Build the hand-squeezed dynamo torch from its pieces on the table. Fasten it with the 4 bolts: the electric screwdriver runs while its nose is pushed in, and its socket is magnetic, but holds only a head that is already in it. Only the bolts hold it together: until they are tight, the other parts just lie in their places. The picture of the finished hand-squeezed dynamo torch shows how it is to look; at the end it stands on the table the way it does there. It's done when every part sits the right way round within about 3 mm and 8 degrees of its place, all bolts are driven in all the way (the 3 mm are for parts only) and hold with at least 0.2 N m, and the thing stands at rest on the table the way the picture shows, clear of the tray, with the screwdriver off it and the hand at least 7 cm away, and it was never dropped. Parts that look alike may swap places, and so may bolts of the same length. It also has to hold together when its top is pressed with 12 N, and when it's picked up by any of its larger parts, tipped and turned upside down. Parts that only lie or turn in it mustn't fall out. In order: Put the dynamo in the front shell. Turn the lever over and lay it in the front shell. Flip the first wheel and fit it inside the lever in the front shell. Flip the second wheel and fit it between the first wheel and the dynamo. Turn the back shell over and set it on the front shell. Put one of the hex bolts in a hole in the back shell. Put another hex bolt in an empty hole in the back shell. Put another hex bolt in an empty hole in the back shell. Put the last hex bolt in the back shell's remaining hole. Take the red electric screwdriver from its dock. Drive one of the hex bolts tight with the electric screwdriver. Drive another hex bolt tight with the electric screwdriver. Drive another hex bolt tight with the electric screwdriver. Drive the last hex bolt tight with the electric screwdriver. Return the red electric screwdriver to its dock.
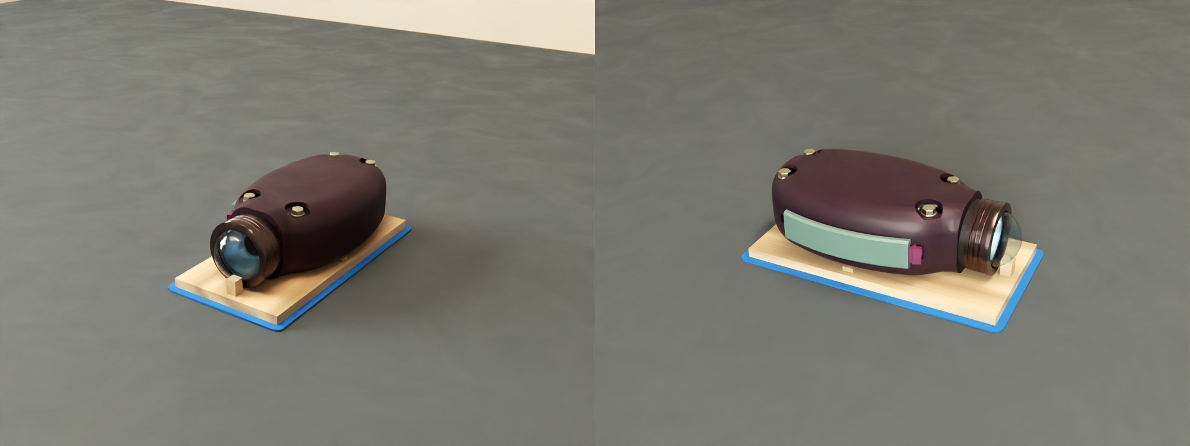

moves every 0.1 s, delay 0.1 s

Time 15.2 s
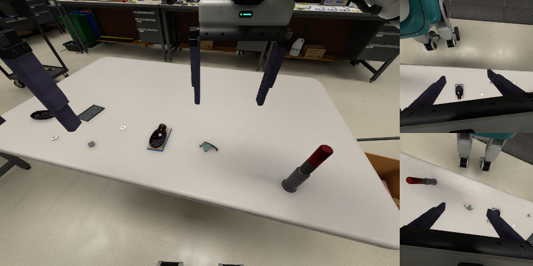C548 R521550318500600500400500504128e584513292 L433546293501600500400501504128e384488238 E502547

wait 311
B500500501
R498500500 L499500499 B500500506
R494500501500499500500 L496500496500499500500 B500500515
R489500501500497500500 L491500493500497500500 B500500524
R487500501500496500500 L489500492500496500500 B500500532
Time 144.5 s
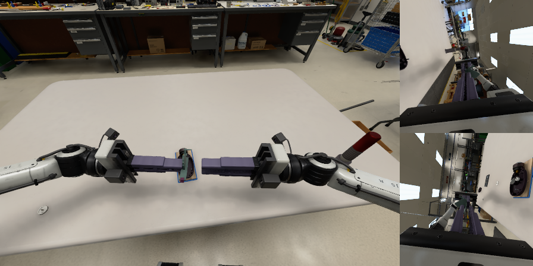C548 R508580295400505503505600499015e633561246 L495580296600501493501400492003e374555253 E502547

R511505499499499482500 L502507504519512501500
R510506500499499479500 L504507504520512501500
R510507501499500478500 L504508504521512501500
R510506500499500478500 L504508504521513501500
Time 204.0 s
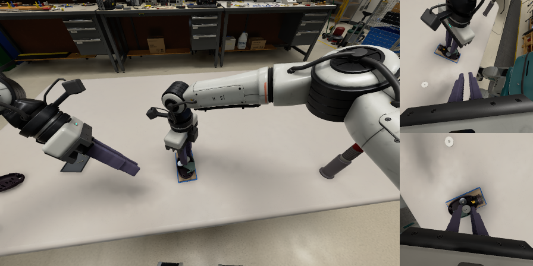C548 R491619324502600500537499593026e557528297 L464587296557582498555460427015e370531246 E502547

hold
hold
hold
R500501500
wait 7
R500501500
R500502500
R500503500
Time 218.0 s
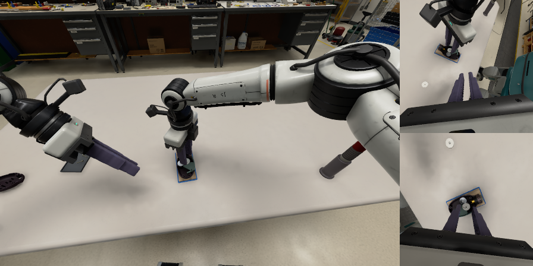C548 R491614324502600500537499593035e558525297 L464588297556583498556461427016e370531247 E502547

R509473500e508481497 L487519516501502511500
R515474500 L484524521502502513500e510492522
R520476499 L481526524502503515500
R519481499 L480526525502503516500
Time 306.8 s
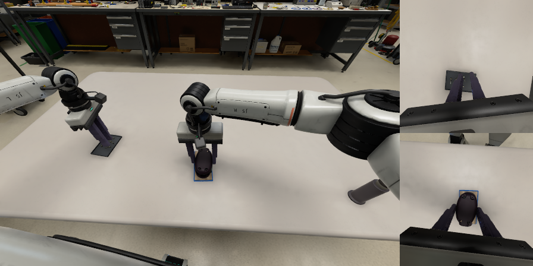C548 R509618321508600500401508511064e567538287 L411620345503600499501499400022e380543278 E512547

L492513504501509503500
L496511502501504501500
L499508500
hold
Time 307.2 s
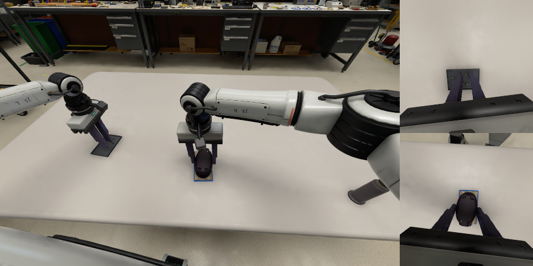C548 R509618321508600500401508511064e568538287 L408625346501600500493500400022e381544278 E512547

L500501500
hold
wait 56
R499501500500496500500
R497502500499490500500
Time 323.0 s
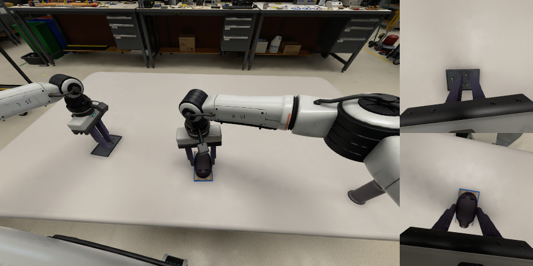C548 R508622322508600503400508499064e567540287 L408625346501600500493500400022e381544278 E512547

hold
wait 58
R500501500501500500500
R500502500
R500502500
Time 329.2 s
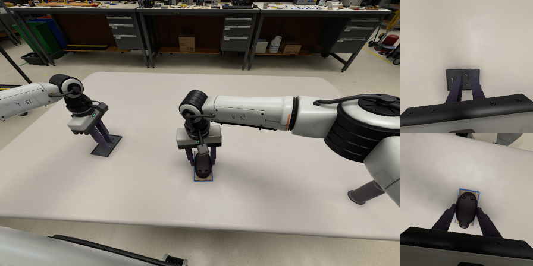C548 R508622322508600504400508499064e567540287 L408625346501600500493500400022e381544278 E512547

hold
R500501500
hold
R499501500500499500500
hold
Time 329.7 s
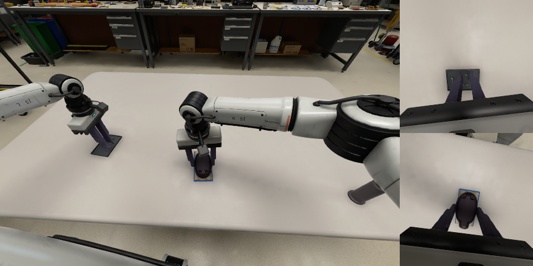C548 R508623322508600504400508498064e567540287 L408625346501600500493500400022e381544278 E512547

R500500500500501500500
hold
R500500500500499500500
hold
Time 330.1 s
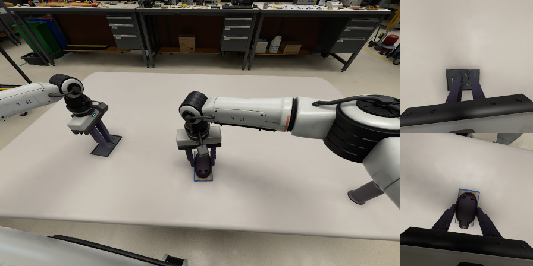C548 R508623322508600504400508498064e567540287 L408625346501600500493500400022e381544278 E512547

R500501500500500500500
hold
hold
R500502500
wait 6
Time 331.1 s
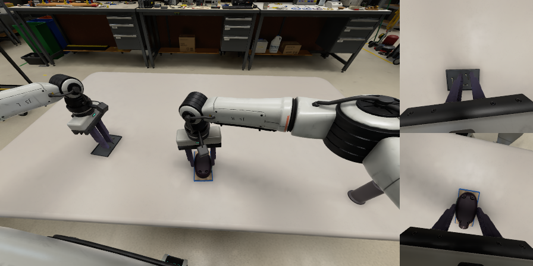C548 R508623322508600504400508498064e567540287 L408625346501600500493500400022e381544278 E512547

hold
hold
hold
hold
hold
hold
hold
R500500500500500500500
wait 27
R500500500500500500514
R500500500500500500508
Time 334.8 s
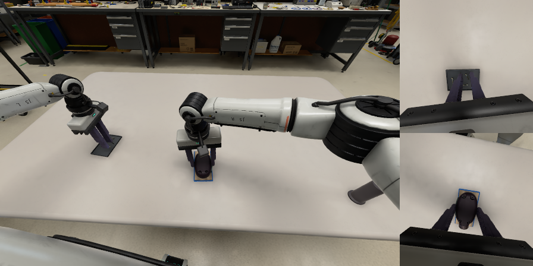C548 R508623322508600504400508498064e567541287 L408625346501600500493500400022e381544278 E512547

hold
hold
hold
hold
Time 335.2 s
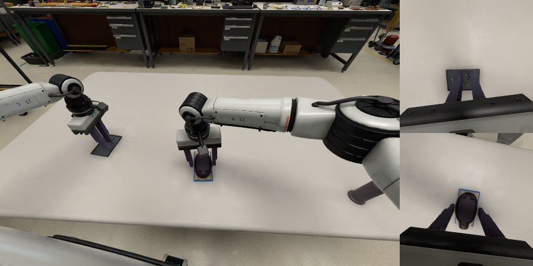C548 R508623322508600504400508498072e567541287 L408625346501600500493500400022e381544278 E512547

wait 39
R500498500
R500494500
R500491500499500502500
R500491501498500506500
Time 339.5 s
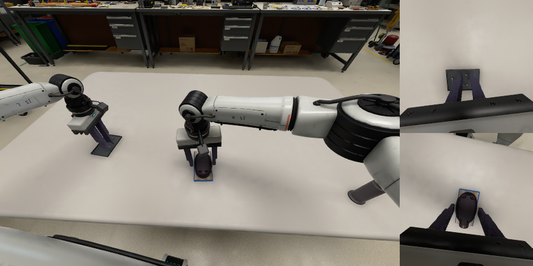C548 R508621322507600503400507498072e568540287 L408626346501600500493500400022e381544278 E512547

R501492502497500508500
R500494502
R500496503499500502500
R500498504
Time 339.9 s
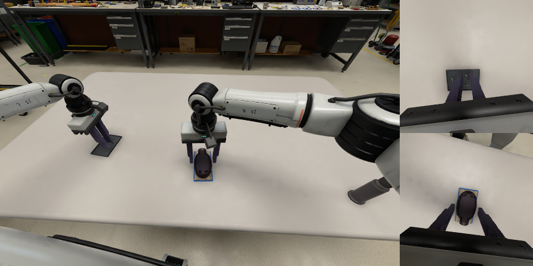C548 R508618323499600500400499498072e572540287 L408625346501600500493500400022e381544278 E512547

R500500504500500500460
R499500504500500500460
R500501505500500500460
R500502505
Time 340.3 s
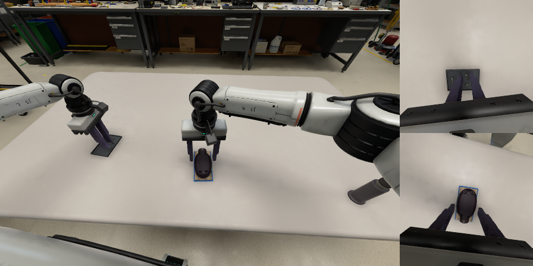C548 R508618325499600500400499498072e571540287 L408625346501600500493500400022e381544278 E512547

R500503504
R500504502500500500465
R500505501
R500506500
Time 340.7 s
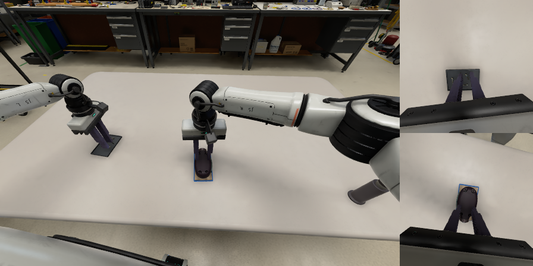C548 R508620326499600500400499498029e570541287 L408625346501600500493500400022e381544278 E512547

R500506500
R500508500
R500510501
R500511503
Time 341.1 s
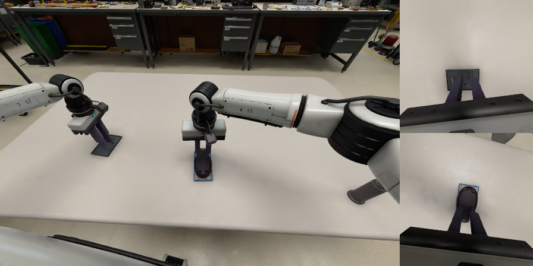C548 R508620327499600500400499498021e569541287 L408625347501600500493500400022e381544279 E512547

R500512505
R500513506
R499513506
R497513506
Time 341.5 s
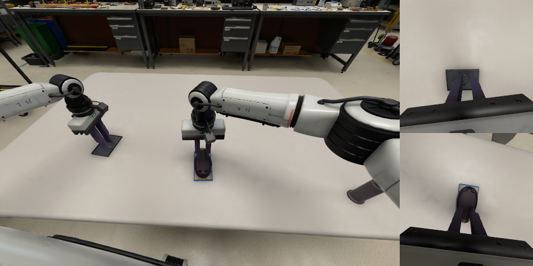C547 R507620327500600499400500498021e568542288 L408625347501600500493501400022e381544279 E512547

hold
R497513505
hold
hold
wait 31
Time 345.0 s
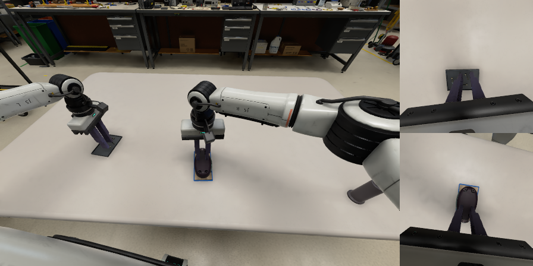C547 R507620327500600499400500498021e568542288 L408625347501600500493500400022e381544279 E512547

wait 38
R497513505501500501500
hold
hold
R497512505
R497509504
R498505503
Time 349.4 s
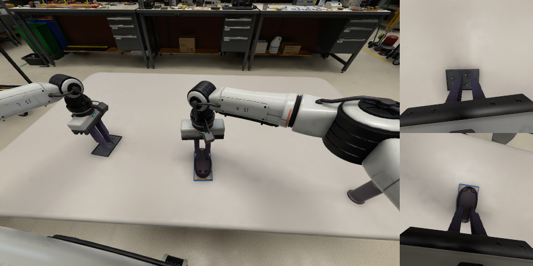C547 R507620327500600499400500498021e567541288 L408625347501600500493500400022e381544279 E512547

R499500502
R499490501
R501481498501501501500
R502477497501504502500
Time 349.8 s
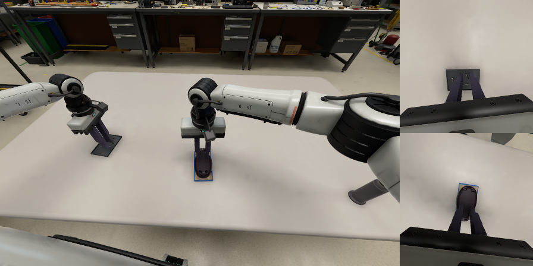C548 R507616326499600500400499499020e570539287 L408625346501600500493500400022e381544278 E512547

R505479499500507504500
R507484499499512506500
R509489498499517508500
R510495498499519509500
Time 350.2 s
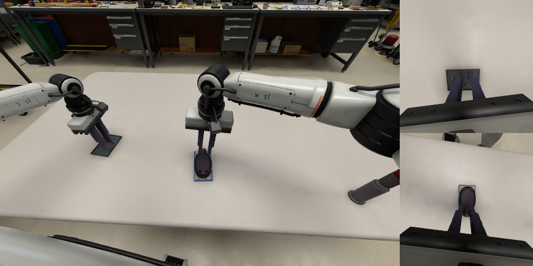C548 R510608325491600501402490517020e579536286 L408625346501600500493500400022e381544278 E512547

R510498498498520510500
R511499497497521511500
R512500497496522511500
R512500497496521511500 L500500500
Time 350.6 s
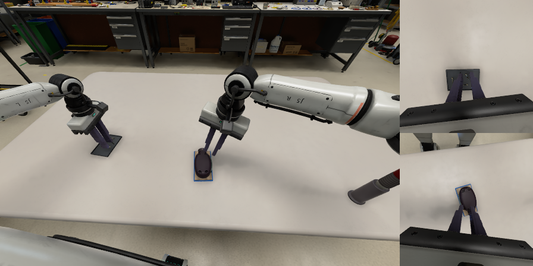C548 R515608324475597503415477548020e593539281 L408625346501600500493500400022e381544278 E512547

R511500498495520511500
R511500498494520511500
R512500499493520512500
R511501498492520512500
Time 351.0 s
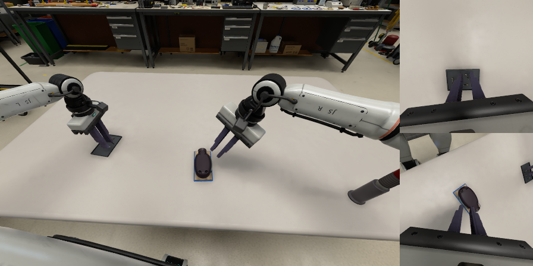C548 R520607323460591505440469573020e605544274 L408625346501600500493500400022e381544278 E512547

R511501497491519511500
R511501498491519512500
R512501498490519512500
R512501497489518512500
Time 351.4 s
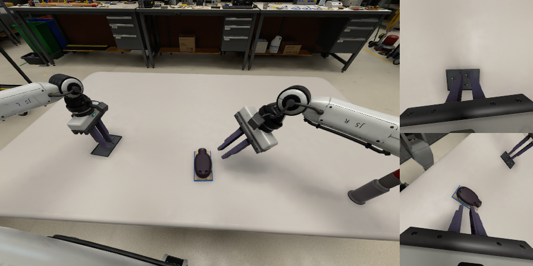C548 R525607322446584507470473592020e615549266 L408625346501600500493500400022e381544278 E512547

R511501498489517512500
R512502498488516512500
R512502497487516512500
R510502498488514511500
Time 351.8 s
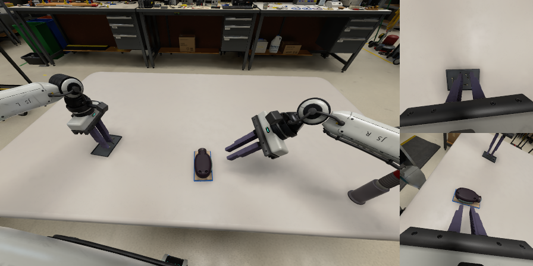C548 R530608321433574508499488599020e621554257 L408625346501600500493500400022e381544278 E512547

R508502499491511509500
R506502499494507506500e505501492
R504500499496504503500
R502500500498502501500
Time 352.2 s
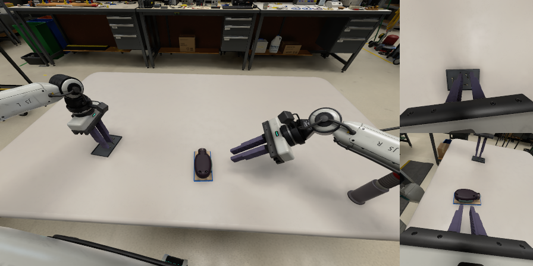C548 R533609321427568509512499599020e623556253 L408626346501600500493500400022e381544278 E512547

hold
hold
R500500500500500500500
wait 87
L500500500500499501500
L498501500500494501500
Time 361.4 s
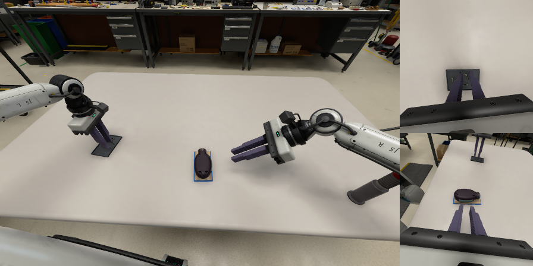C548 R533609321427567509513500599020e624556253 L408626346500600500494500400022e381544278 E512547

L497502500500489500494
L495504499500483500500
L495506499500481500500
L496509500500488500500
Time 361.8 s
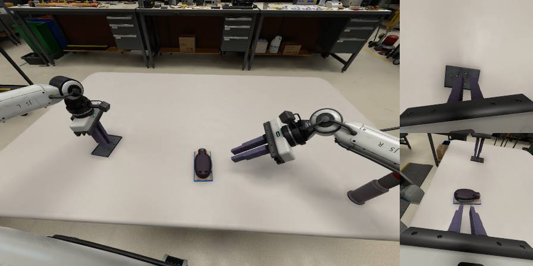C548 R533609321427567509513500599020e624556253 L407628346500600500517500401016e381544278 E512547

L498511500500495500500
L500509500
L501505500
L500502499
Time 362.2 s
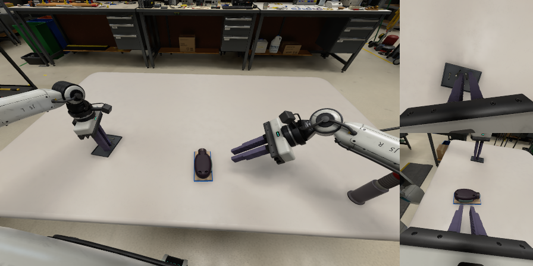C548 R533609321427567509513500599020e624556253 L406631346500600500521500402016e381546278 E512547

L500501499500501500484
hold
hold
hold
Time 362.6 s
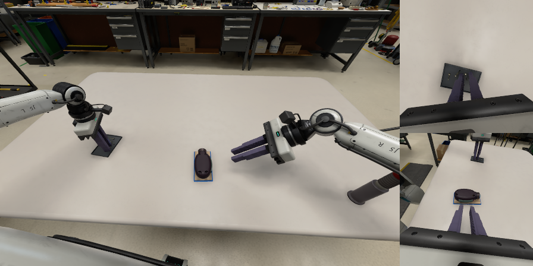C548 R533609321427567509513500599020e624556253 L406632346500600500521500402016e381546278 E512547

hold
hold
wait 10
L498499500500504500500
L497499500500509500500
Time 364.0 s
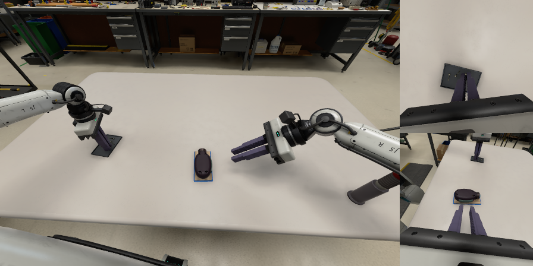C548 R533609321427567509513500599020e624556253 L406632346500600500520500402006e381546278 E512547

L496499500500515500500
L494499499500519500500
L494500499500517500500
L496501499500513500500
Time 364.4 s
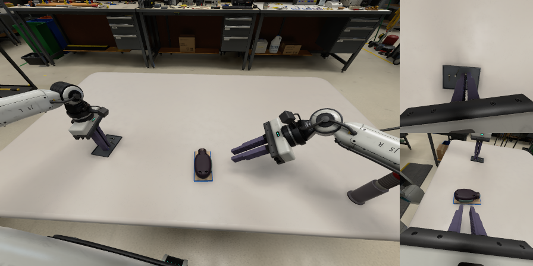C548 R533609321427567509513500599020e623556253 L404631346500600500496500400006e380545277 E512547

L498501500500508500500
hold
hold
hold
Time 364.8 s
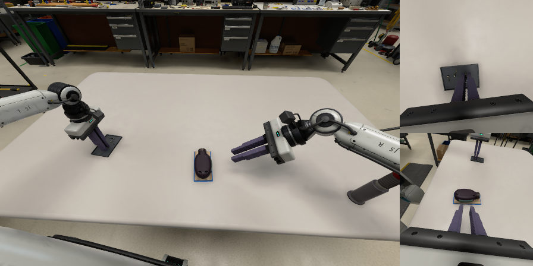C548 R533609321427567509513500599020e624556253 L403631346500600500486500401006e380545277 E512547

hold
hold
hold
L500500500500500500515
L500500500500500500504
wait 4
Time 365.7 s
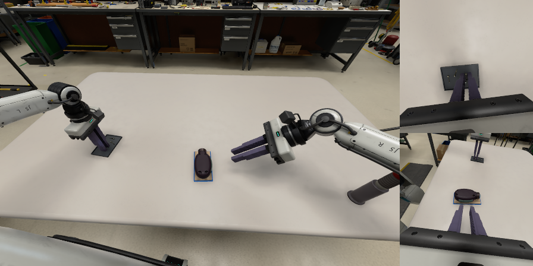C548 R533609321427567509513500599020e624556253 L403631346500600500486500401010e380545277 E512547

L501501500
L503501500
L506500499
L509500499
L508500499
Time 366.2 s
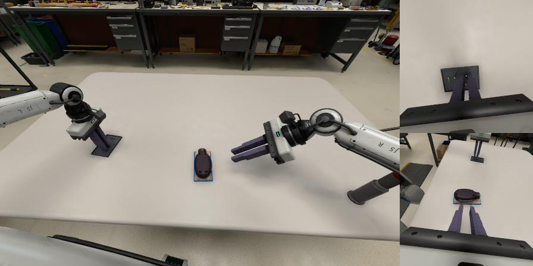C548 R533609321427567509513500599020e624556253 L406632345500600500486500401010e380546277 E512547

L506500499
L504500500
L502500500
hold
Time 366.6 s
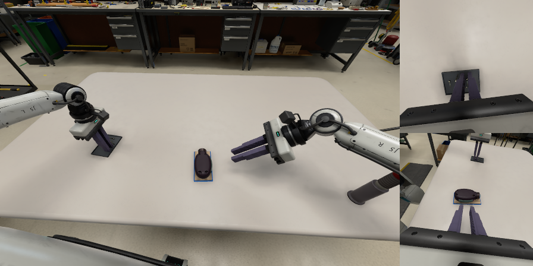C548 R533609321427567509513500599020e623556253 L408632345500600500486500401010e381546278 E512547

hold
L500500500500500500490
hold
hold
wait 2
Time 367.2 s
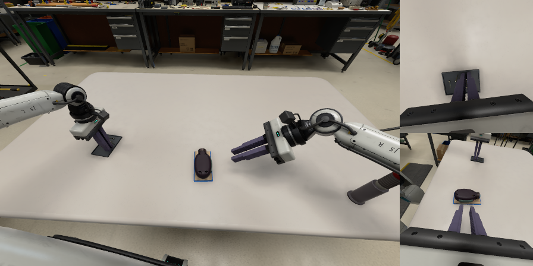C548 R533609321427567509513500599020e624556253 L408632345500600500486500401006e381546278 E512547

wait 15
L500498500
L500495500500500499500
L505489498500500498500
L512484496498501496500
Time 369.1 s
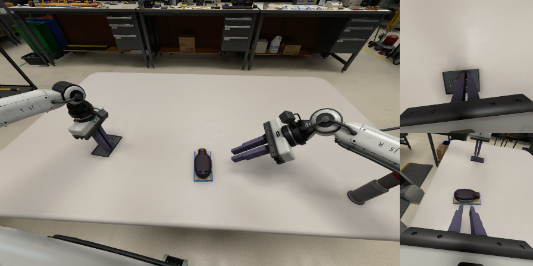C548 R533609321427567509513500599020e624556253 L408629345502600500486500401006e380545277 E512547

L520482493497501493500
L528481491496502490500
L535480489495503487500
L542479486494503484500
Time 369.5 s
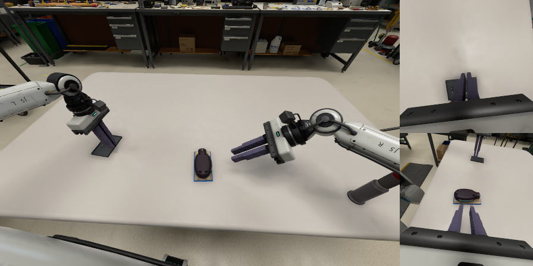C548 R533609321427567509513500599020e624556253 L420620341516599494483497401006e380544277 E512547

L546481485494503483500
L547483485493503482500
L548485485493503481500
L549486485494503481500
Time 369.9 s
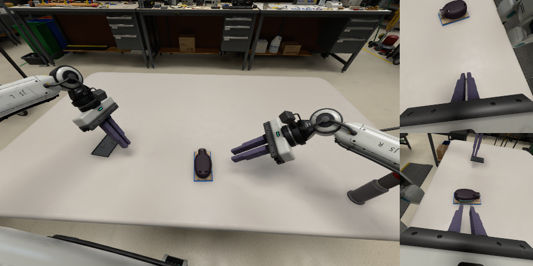C548 R533609321427567509513500599020e623556253 L441612334541590484477493403006e381545278 E512547

L548488485495502482500e503503503
L545490485495502482500
L545491485495503482500
L547491485495502481500
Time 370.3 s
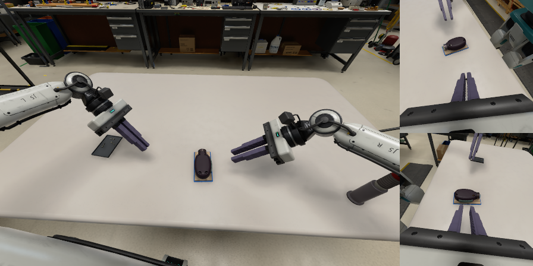C548 R533610321427567509513500599020e623556253 L462608327563574475471492405006e383549280 E512547

L548492484495502481500
L548493484495502480500
L548495485495502480500e510518507
L547498486495501480500
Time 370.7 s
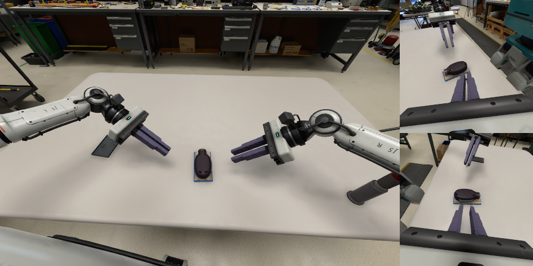C548 R533609321427568509513500599020e624556253 L484604320580550468466494406006e387555283 E512547

L547500486495501480500
L546503486496501481500
L541507486496501483500
L534510488497500485500
